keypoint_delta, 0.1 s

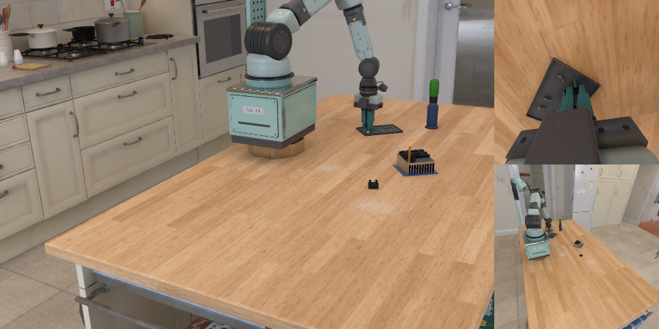R 425 625 2104, 0 100 0, -78 0 62, 10. Camera 642, -1 34 94, 100 4 0

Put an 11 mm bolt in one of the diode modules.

R500500500492500506508500494
